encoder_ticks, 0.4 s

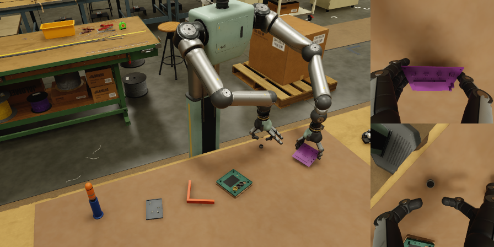R joints 55 6 -98 85 -72 -36 127, 375 50 69, 4 3 -100, 78 63 5, 35, tips 0 -28 129, 23 102 129, 0 26 130, -23 103 129. L joints 68 21 -107 56 -58 -3 -48, 576 204 49, -1 0 -100, 100 8 -1, 100, tips 0 61 145, 23 -54 147, 0 -57 146, -23 -58 147. Torso joints 894. Base. Camera 1294 -1003 1190, -69 42 -59, 55 84 -5
2677,2114,934,3014,1233,1643,3489,35,0,-28,129,23,102,129,0,26,130,-23,103,129,2820,2287,825,2684,1388,2013,1499,100,0,61,145,23,-54,147,0,-57,146,-23,-58,147,894,0,0,2048

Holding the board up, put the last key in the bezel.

2649,2086,912,2952,1286,1636,3434,36,0,-28,128,23,102,130,0,26,130,-23,103,129,2820,2287,825,2684,1388,2013,1499,85,0,51,146,23,-53,147,0,-51,147,-23,-47,148,894,0,0,2048
